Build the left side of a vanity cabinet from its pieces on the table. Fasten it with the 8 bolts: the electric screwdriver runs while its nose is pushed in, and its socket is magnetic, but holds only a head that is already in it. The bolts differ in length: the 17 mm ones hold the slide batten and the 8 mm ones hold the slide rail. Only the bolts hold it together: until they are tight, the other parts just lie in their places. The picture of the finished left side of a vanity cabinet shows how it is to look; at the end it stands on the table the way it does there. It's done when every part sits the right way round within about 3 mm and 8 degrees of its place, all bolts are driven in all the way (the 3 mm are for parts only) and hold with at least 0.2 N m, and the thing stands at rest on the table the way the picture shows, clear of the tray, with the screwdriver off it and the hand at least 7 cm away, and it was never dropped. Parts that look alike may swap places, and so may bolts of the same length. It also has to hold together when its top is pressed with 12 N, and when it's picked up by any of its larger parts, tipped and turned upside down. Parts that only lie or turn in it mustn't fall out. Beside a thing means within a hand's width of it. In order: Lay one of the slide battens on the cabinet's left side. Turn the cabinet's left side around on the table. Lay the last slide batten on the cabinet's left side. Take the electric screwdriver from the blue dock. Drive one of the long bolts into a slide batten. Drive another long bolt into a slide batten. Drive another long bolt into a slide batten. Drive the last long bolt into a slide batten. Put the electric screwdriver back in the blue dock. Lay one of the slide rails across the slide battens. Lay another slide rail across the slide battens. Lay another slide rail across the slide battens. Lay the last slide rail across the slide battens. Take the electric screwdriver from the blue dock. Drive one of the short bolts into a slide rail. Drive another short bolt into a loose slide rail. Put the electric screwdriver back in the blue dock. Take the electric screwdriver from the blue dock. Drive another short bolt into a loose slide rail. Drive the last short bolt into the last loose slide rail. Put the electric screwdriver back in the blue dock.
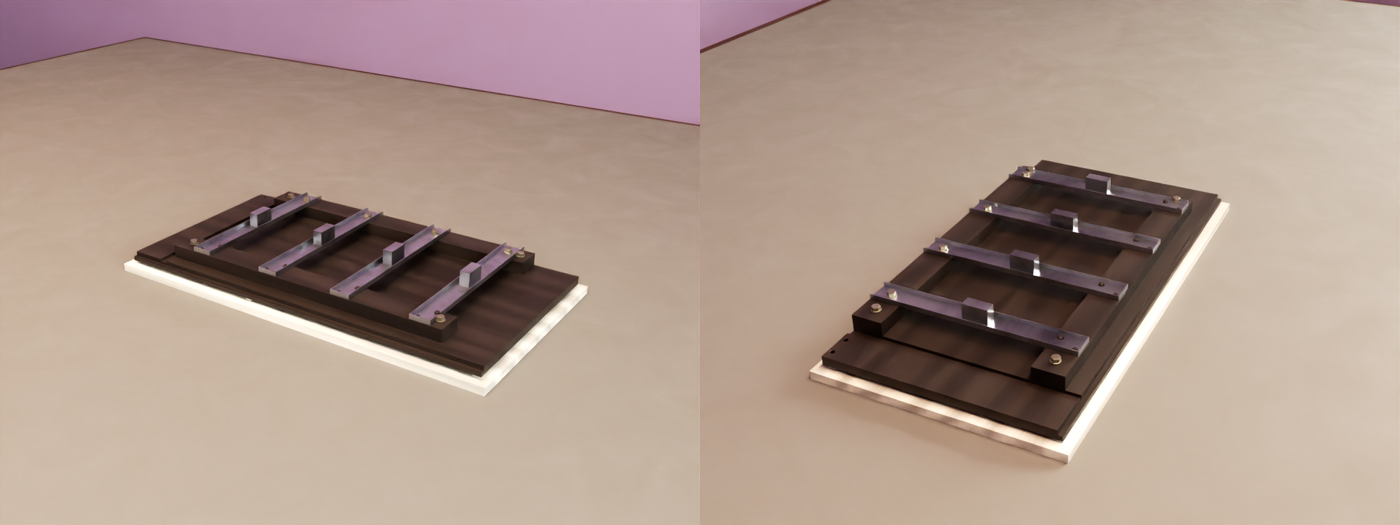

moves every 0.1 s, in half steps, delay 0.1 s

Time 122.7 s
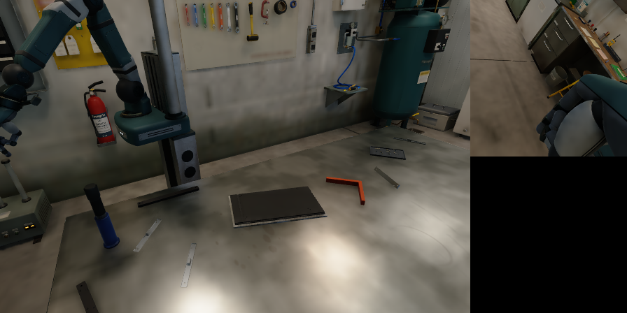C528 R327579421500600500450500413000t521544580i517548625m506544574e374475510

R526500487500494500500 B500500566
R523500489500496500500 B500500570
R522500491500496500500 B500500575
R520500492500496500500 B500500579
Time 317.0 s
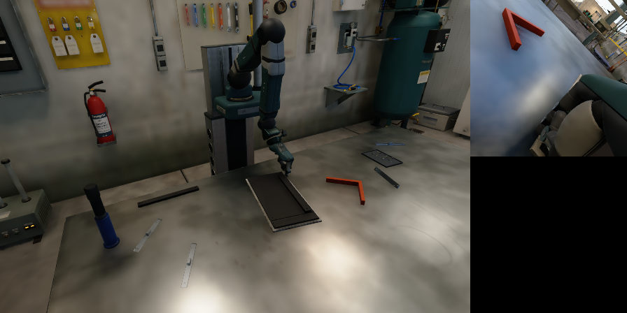C528 R547646484504599491543490410000t521544580i517546624m506544574e532509506

R486502497501504501500
R486502497501504501500
R486502497501504501500i499502501
R486502497501504501500
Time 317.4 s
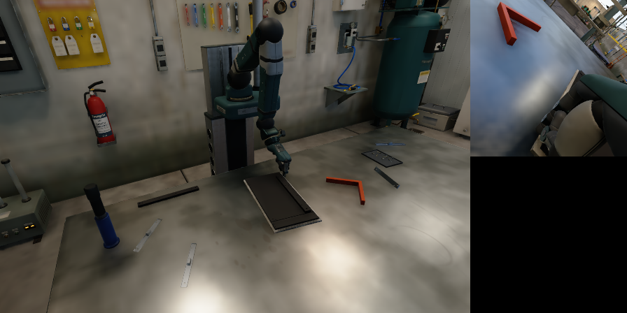C528 R545646484504600492541491409000t521544580i518547624m506544574e530508506

R486502497501504501500
R489502497
R489502497501504501500
R489502497
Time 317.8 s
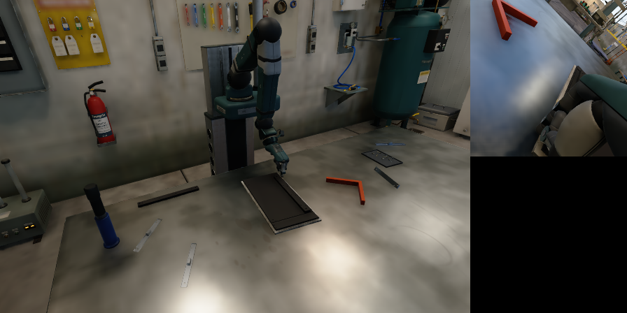C528 R542646483503600493538492408000t521544580i517547624m506544574e529508506

R487504495500504500500
R487504495500504500500
R487502495501504501500
R486504494501504501500
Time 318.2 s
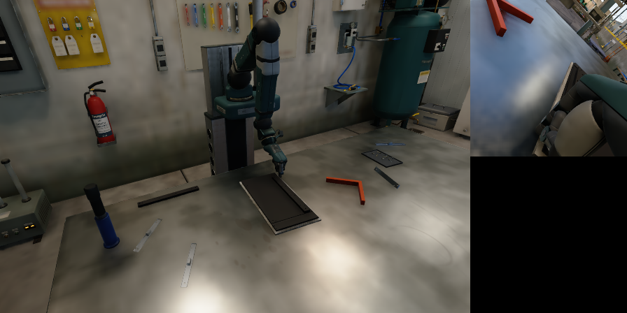C528 R540646482503600493536492407000t521544580i517546624m506544574e527508505

R486504494501504501500
R486504494500504500500
R486504494500504500500
R485504495501504501500
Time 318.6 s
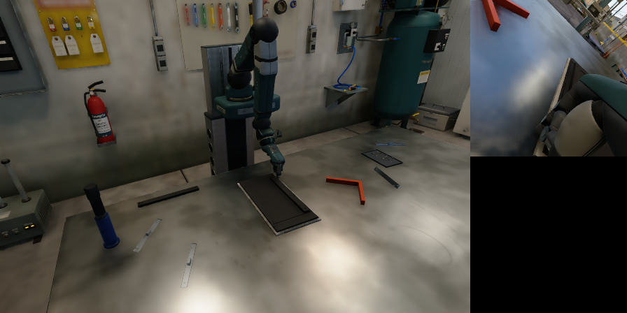C528 R538646482503600493534493406000t521544580i518546624m506544574e526508504

R485504495501504501500
R487504495500504500500i499504501
R487502495500504500500i499504501
R487502495
